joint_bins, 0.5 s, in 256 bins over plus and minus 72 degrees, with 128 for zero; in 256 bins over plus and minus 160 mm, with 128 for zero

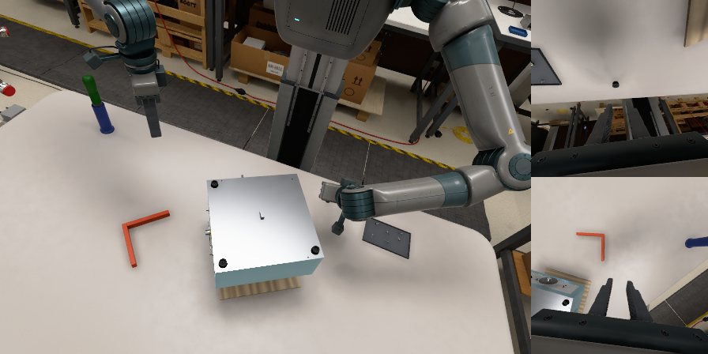R joints 94 61 -107 127 -97 78 117, 472 -308 277, 0 0 -100, -77 -64 0, 32. L joints 48 42 -86 104 96 -89 69, 303 190 85, -69 -11 -71, 16 -99 0, 32. Torso joints 846. Base. Camera 932 74 805, -62 -11 -77, -32 94 13

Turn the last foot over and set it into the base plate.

128 131 128 128 128 128 126 64 127 127 128 126 127 129 127 63 128 128 128 128
